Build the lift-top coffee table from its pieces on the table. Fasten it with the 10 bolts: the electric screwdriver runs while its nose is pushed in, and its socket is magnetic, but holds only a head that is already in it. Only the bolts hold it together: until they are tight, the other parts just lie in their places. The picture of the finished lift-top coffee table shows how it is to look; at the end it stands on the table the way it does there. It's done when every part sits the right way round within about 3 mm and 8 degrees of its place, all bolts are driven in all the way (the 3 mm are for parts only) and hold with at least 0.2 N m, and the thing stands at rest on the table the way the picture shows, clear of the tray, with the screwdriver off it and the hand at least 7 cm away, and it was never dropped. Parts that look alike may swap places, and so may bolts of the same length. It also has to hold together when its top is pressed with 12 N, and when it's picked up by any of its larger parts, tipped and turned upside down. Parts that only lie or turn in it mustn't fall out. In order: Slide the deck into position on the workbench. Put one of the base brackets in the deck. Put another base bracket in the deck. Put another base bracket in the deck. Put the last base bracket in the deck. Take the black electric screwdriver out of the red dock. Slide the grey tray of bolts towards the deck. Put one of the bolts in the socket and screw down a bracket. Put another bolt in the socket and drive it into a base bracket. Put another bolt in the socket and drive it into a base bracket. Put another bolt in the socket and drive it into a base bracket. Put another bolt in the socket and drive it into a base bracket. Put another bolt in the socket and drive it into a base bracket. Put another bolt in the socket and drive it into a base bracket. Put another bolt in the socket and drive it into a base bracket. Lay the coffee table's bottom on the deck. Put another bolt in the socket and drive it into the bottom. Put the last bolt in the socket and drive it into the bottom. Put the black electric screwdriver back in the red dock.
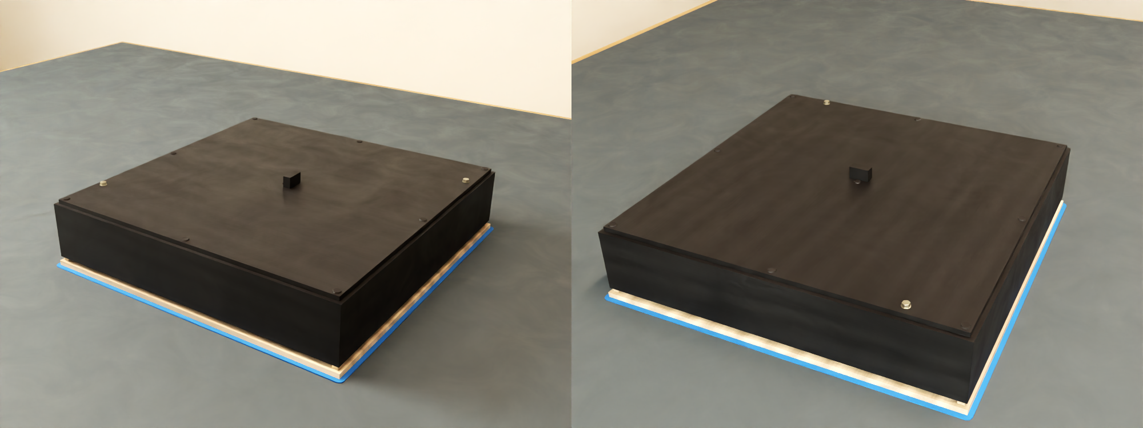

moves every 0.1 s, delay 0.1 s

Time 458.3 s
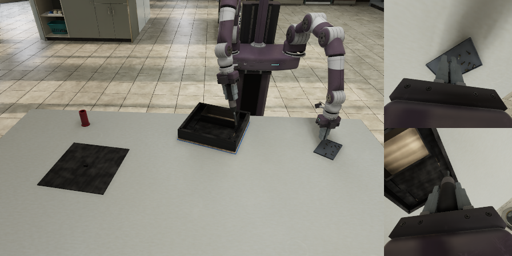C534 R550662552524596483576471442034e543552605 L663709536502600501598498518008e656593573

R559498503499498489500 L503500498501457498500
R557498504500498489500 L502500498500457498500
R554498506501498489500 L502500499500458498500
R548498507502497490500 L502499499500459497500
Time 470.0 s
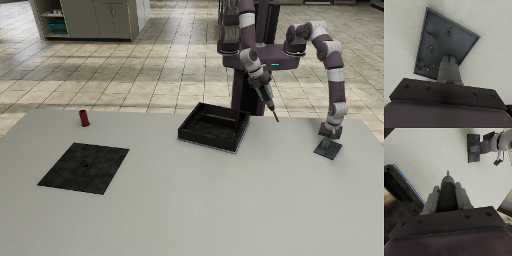C534 R591662555547587487569454445035e558557604 L666719531505599509411500545002e657608570

L500499501
hold
L500498502
L499496502
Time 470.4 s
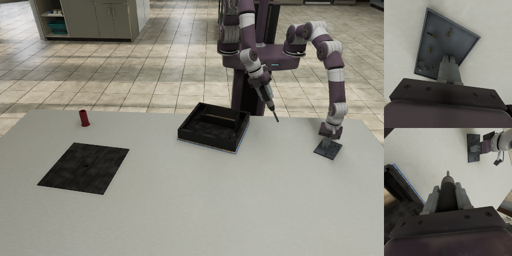C534 R591662555547587487569454445035e558557604 L666719531505599509411500545002e657608570

L499492501
L499488501
L500484501
L500480501
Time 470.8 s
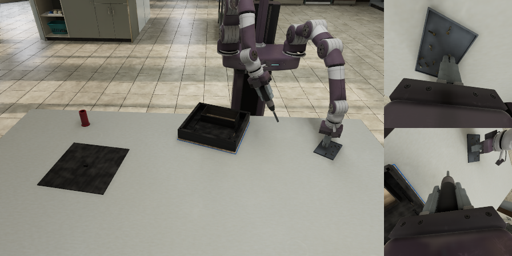C534 R591662555547587487569454445035e558556604 L666716531505599509411500545002e657605570

L500479501
L499480501
L499488502
L500494501
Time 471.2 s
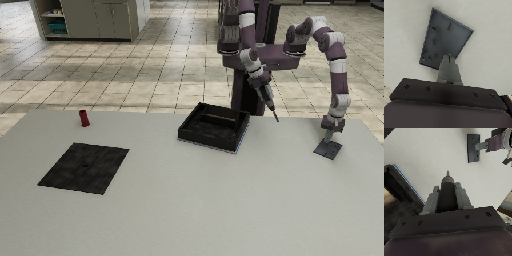C534 R591662555547587487569454445035e558556604 L666708531505599509411500545002e657598571

hold
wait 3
L499499501
hold
L497500502500501501500
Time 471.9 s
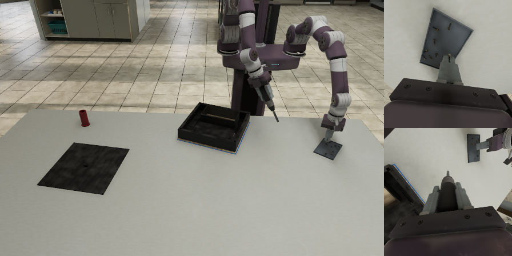C534 R591662555547587487569454445035e558556604 L666708531505599509411500545002e657597571

L490501503499505504500
R500498500 L480503505497511509500
L468504508494518515500
R499498500 L458504511491523520500
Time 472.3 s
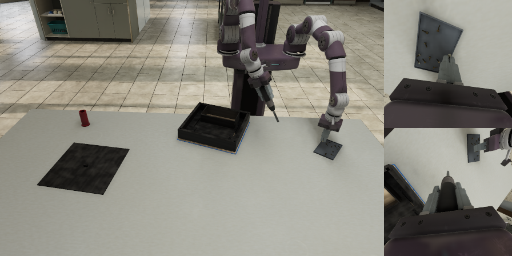C534 R591662554547587487569454445035e558557603 L659709533494600506419492558002e656596572

L449502514487529523500
L445498515484532525500
L446494515482531524500
L448490515480530523500
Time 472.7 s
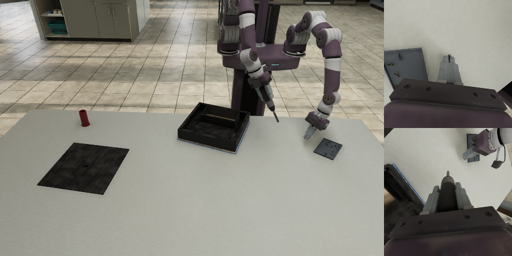C534 R591662554547587487569454445035e558557603 L640710538468595496449486585002e655595575

L449486516477529523500
L452485516476527521500
L462487515479522517500
L473492512485515513500
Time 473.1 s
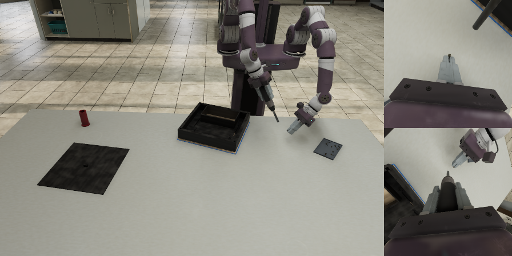C534 R591662554547587487569454445035e558557603 L620705545439579488488506599002e653597582

L484498508491509508500
L492501504495504504500
hold
L499499502
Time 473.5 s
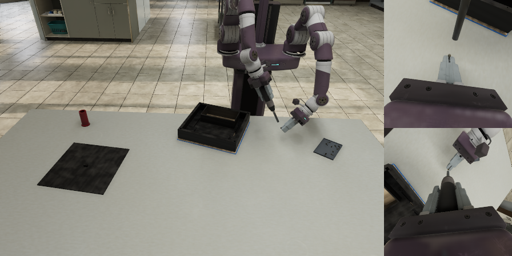C534 R591662554547587487569454445035e558557603 L614704547431571487498517599002e652601585

hold
hold
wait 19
L499498501
L497494502
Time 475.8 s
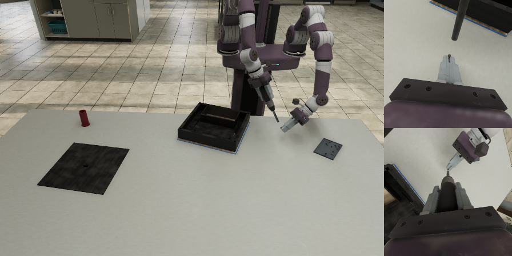C534 R591662554547587487569454445035e558557603 L614704547431571487498517599002e652601585

L494490503
L492487504
L492486504e495491506
L493487503
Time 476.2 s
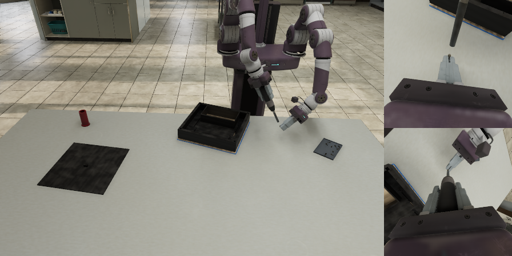C534 R591662554547587487569454445035e558557603 L612701548431571487498517599002e650597587

L494490502
L496493502
L498495501
hold
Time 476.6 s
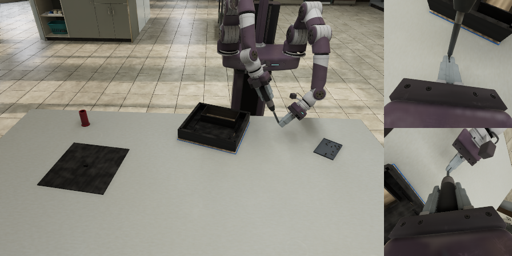C534 R591662554547587487569454445035e558557603 L610697549431571487498517599002e649595588

hold
hold
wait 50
R499498501497496500500
R499499501494489501500
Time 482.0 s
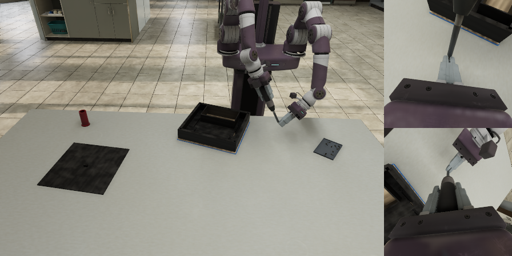C534 R591662554547587487570454445035e558557603 L610697549431571487498517599002e649594588

R499499501492484502500
R499499501491483503500
R500499501490483503500 L500499501
R500499501490484502500
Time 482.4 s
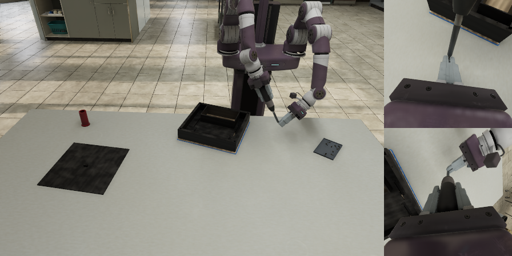C534 R591663554548587487582451471035e557558604 L610697549431571487498517599002e649594588

R501499501491484502500
R501498501491484503500
R501498501490483503500
R500498502490483502500
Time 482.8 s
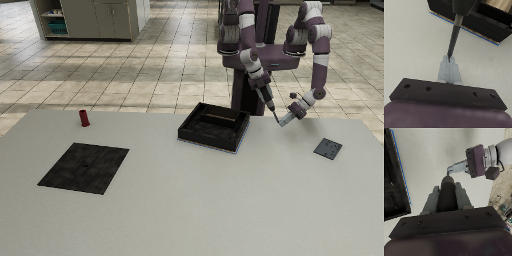C534 R591663554547587487588452494035e558558605 L610697549431571487498517599002e649594588

R500499502491484502500
R499499502491484502500
R499499501491483502500
R499499501491483502500
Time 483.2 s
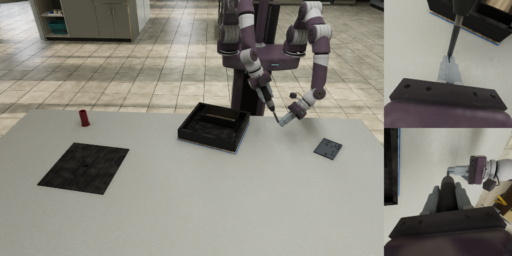C534 R591663554547587486587456522035e557559606 L610697549431571487498517599002e649594588

R500499501491483502500
R500499500491484503500
R500498501491483503500
R500498501491483502500
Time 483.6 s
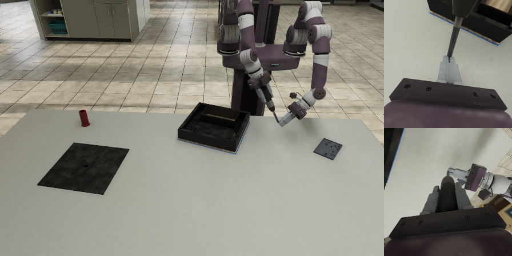C534 R591663554547587486580464548035e557560607 L610697549431571487498517599002e649594588

R500498502490483502500
R500499502490484502500
R501499501491484502500
R501499501491483502500
